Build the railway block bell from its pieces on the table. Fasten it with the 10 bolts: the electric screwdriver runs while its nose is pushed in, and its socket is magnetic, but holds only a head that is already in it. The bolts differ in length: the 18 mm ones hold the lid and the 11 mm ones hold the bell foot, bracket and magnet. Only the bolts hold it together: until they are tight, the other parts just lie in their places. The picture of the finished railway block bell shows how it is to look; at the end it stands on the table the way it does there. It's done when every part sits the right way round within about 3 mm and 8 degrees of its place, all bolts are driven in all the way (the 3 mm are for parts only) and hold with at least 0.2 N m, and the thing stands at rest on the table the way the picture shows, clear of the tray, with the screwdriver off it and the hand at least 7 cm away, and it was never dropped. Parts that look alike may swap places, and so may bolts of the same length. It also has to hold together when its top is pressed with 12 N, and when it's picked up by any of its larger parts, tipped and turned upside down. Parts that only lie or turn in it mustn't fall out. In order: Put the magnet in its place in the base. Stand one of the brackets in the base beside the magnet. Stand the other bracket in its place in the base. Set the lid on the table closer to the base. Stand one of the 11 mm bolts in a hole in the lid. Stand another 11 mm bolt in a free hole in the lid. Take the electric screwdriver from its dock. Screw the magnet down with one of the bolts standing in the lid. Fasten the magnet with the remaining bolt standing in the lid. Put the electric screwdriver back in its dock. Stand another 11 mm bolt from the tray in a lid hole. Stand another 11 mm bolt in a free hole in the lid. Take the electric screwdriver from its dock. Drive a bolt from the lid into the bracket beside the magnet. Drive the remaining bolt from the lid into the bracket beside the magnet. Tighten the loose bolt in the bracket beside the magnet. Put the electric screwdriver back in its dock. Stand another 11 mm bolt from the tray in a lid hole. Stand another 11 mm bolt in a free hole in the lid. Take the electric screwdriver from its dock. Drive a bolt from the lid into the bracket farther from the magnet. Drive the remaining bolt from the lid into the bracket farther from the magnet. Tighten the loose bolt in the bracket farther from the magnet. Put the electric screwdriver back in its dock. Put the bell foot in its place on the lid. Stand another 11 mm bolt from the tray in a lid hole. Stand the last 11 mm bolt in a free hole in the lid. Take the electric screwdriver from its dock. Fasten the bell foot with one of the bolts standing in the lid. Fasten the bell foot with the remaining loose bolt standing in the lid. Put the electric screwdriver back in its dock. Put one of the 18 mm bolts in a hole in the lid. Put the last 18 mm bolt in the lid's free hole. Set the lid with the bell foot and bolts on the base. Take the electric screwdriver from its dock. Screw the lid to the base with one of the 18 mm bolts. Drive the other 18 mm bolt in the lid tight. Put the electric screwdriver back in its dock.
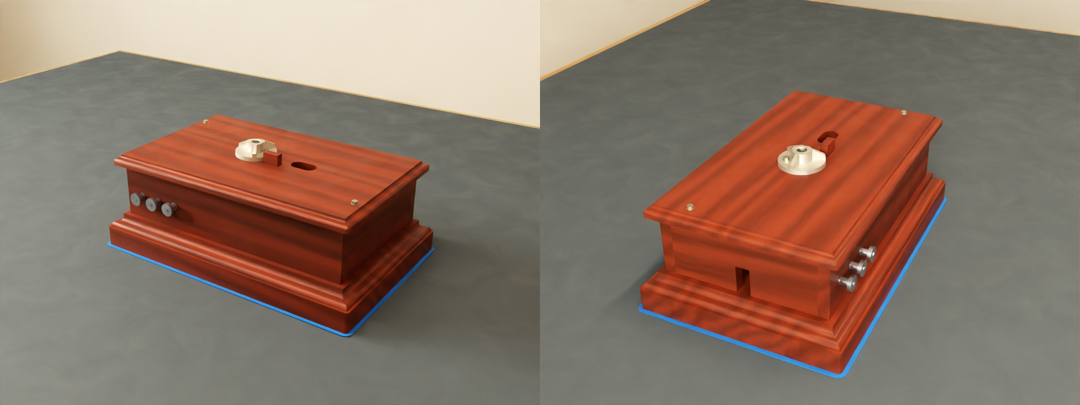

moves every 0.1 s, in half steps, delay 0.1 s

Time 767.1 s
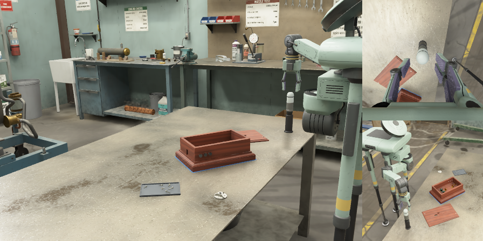C516 R648589710500600500584500446060e677558630

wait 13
R500508500
R500518500
R502536501
R500554500
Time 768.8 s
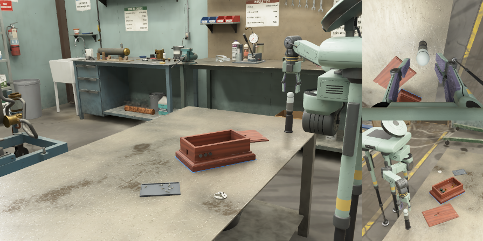C516 R648592710500600500584500446060e678559630

R500570500
R500578500
R500570500e519540501
R498552499
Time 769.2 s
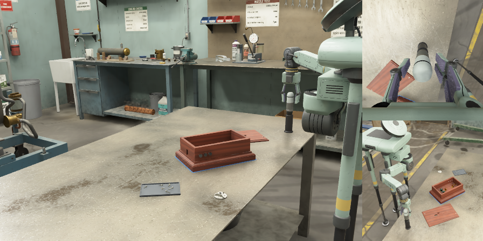C516 R648609710500600500584500446060e683568629

R500534500
R502520501
hold
R501504498
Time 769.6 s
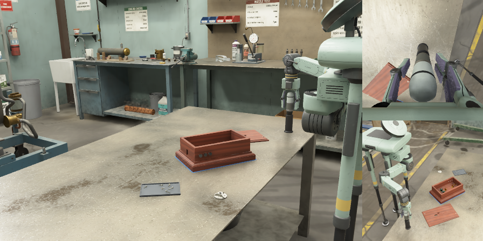C516 R648614710500600500584500446060e684571629

R500500500500500500460
R500500500500500500460
R500500500500500500460
R500500500500500500460
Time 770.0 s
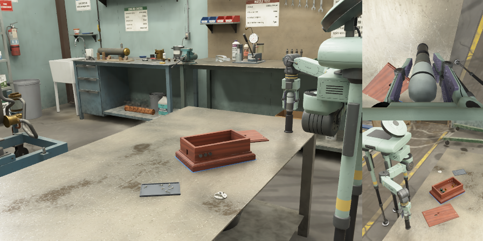C516 R648614710500600500584500446044e685571629

R500500500500500500461
hold
hold
hold
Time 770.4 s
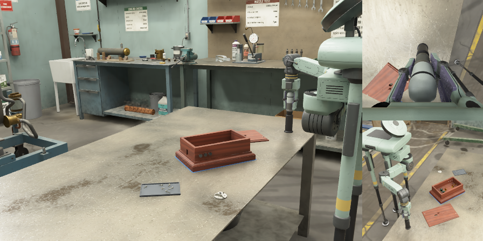C516 R648614710500600500584500446035e685571629

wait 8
R500498500
R500496500
R500490500
R500478500
R500462500
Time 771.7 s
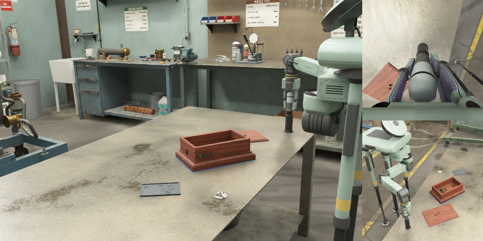C516 R648613710500600500584500446035e684571629

R500446500
R501434498
R501428498
R500426500
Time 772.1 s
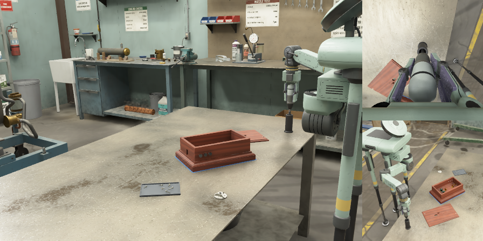C516 R649600710500600500584500446035e681564629

R499426502
R495432496501498498500
R487442491501492498500
R473464481500484500500
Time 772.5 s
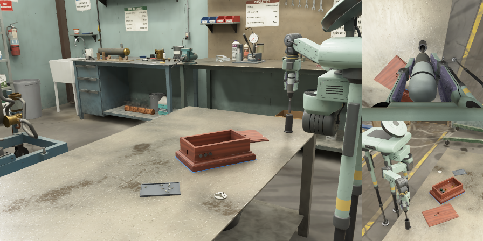C516 R647585709500600500586500448035e676557630

R454492469500474500500
R438514461500466500500
R426532452498460499500
R420542447497456501500
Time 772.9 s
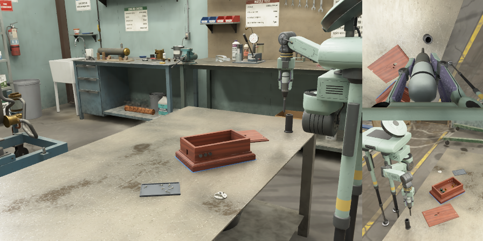C516 R637586703501600501594500466035e677557628

R418544447499454502500
R418542445499454502500
R422542446499456502500
R428538453497460501500
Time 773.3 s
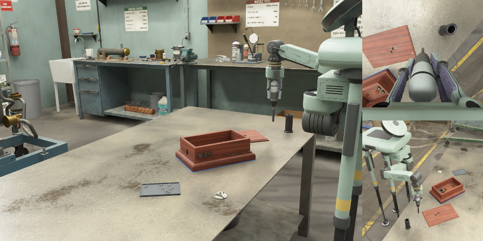C516 R619596691500600501600500499035e680561629

R440532462497468501500e491526518
R457524473500478500500
R474518484500486500500e497502503
R490512492e500488494
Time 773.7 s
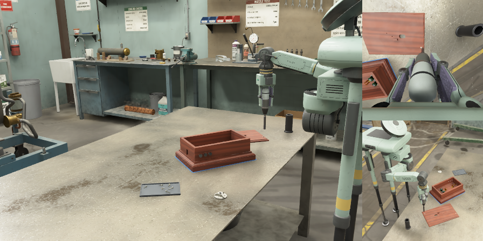C516 R608603683501600500598499521035e678566632

R497504497e503484493
hold
R502498501
hold
